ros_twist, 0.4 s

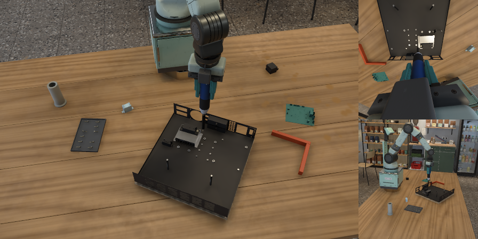R 415 -3 239, -1 0 -100, -38 -93 0, 32. Camera 1050 -164 892, -64 8 -76, 15 99 -2

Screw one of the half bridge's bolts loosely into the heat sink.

twist: {linear: {x: 0.003, y: 0.006, z: -0.040}, angular: {x: -0.01, y: 0.00, z: -0.35}}
gripper: {position: 0.000}
